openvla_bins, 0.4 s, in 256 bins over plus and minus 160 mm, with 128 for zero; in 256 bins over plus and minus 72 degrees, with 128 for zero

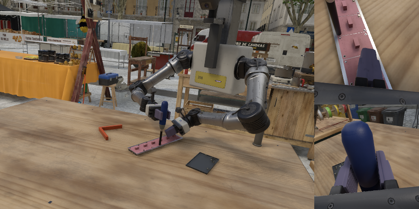R 34 50 1029, 49 27 -83, -86 4 -50, 32. L 57 147 1141, -87 47 -16, -33 -29 90, 0. Base. Camera 501, 9 -96 -28

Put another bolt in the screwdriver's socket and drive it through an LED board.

127 128 128 128 128 128 0 128 128 128 128 128 128 0 128 128 128
